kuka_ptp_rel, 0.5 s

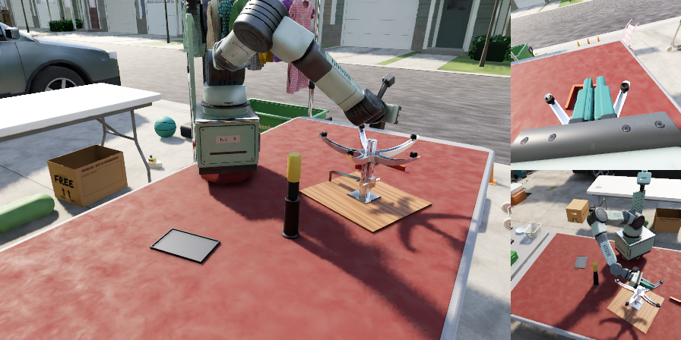R joints 87 63 53 106 49 39 44, 476 -259 266, 76 59 -28, 62 -79 2, 6. Camera -134 -1239 548, 18 90 -40, 98 -19 1

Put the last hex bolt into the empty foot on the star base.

PTP_REL {A1 -4.82, A2 9.32, A3 2.11, A4 -6.36, A5 1.56, A6 -2.42, A7 -2.84}
GRIP(0.0)
